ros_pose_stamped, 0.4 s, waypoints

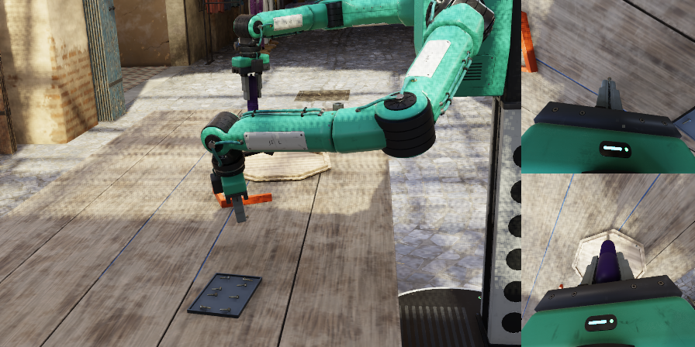R 630 -205 194, 0 0 -100, -71 -70 0, 33. L 551 455 58, -7 -25 -96, -30 93 -22, 2. Base. Camera 268 1773 589, 17 -94 -31, -99 -16 -5
right_pose: {position: {x: 0.6301, y: -0.2050, z: 0.1941}, orientation: {x: 0.922, y: -0.386, z: 0.002, w: 0.001}}
right_gripper: {position: 0.0334}
left_pose: {position: {x: 0.5509, y: 0.4549, z: 0.0577}, orientation: {x: 0.146, y: -0.980, z: 0.122, w: 0.054}}
left_gripper: {position: 0.0016}
base: {forward: 0.0000, left: 0.0000, turn_left: 0.000}

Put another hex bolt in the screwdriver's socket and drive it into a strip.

right_pose: {position: {x: 0.6313, y: -0.2044, z: 0.1895}, orientation: {x: 0.922, y: -0.386, z: 0.000, w: 0.001}}
right_gripper: {position: 0.0234}
left_pose: {position: {x: 0.5462, y: 0.3520, z: 0.0604}, orientation: {x: 0.244, y: -0.949, z: 0.172, w: 0.097}}
left_gripper: {position: 0.0000}
